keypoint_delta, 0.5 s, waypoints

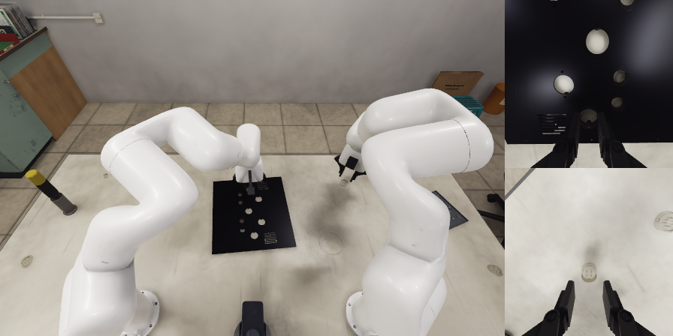R 381 741 622, 0 100 0, 81 0 -59, 39. L -12 765 585, 0 100 0, -100 0 -8, 24. Camera 806, 0 75 66, 100 0 0

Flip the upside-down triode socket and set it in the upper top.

R500500499496500503503500498 L500501500485500499515500501
